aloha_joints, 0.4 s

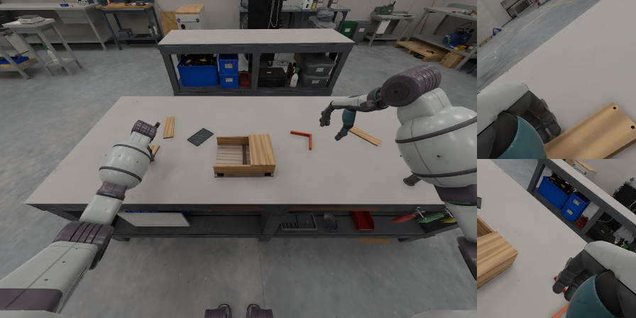R joints 47 51 -10 114 56 -86 12, 678 -372 295, 0 1 -100, 96 26 0, 66, tips 21 15 153, 30 102 155, 6 101 154. L joints 49 30 -15 77 -4 -97 83, 758 529 22, 0 1 -100, -13 -99 -1, 62, tips 21 -17 153, 30 -100 155, 6 -99 155. Torso joints 501. Base. Head 0 50. Camera 179 0 705, 64 0 -77, 0 -100 0
[0.851, 0.528, -0.268, 1.346, -0.064, -1.695, 1.457, 0.52, 0.021, -0.017, 0.153, 0.030, -0.100, 0.155, 0.006, -0.099, 0.155, 0.825, 0.896, -0.167, 1.988, 0.972, -1.496, 0.207, 0.56, 0.021, 0.015, 0.153, 0.030, 0.102, 0.155, 0.006, 0.101, 0.154, 0.501, 0.000, 0.000, 0.000, -0.001, 0.874]

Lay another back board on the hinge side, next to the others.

[0.851, 0.528, -0.268, 1.346, -0.064, -1.695, 1.457, 0.37, 0.021, -0.019, 0.153, 0.030, -0.095, 0.155, 0.006, -0.095, 0.154, 0.824, 0.896, -0.167, 1.988, 0.972, -1.496, 0.207, 0.56, 0.021, 0.015, 0.153, 0.029, 0.101, 0.155, 0.006, 0.101, 0.154, 0.501, 0.000, 0.000, 0.000, -0.001, 0.874]
